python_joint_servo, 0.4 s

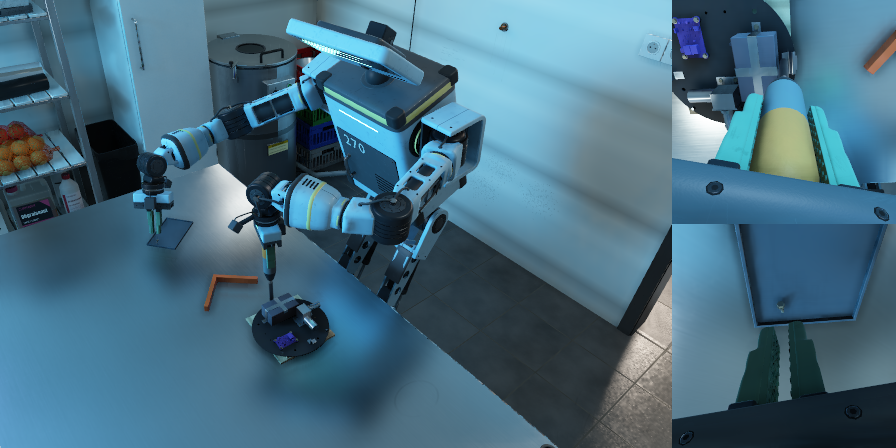R joints 84 33 -61 44 80 -68 -48, 665 -346 50, 22 27 -94, -78 63 0, 10. L joints 104 24 -84 85 81 -94 -139, 543 118 187, 1 5 -100, -34 -94 -5, 34. Torso joints 448. Base. Camera 1127 1029 1113, -53 -60 -60, -77 64 5
right.servo_j([1.460, 0.576, -1.063, 0.774, 1.388, -1.191, -0.831])
right.gripper.move(0.010)
left.servo_j([1.819, 0.418, -1.470, 1.485, 1.414, -1.649, -2.426])
left.gripper.move(0.034)
torso.move(0.448)
base.move(0.000, 0.000, 0.000)

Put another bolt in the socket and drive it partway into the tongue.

right.servo_j([1.459, 0.577, -1.063, 0.775, 1.388, -1.190, -0.831])
left.servo_j([1.810, 0.421, -1.473, 1.490, 1.407, -1.643, -2.424])
left.gripper.move(0.000)
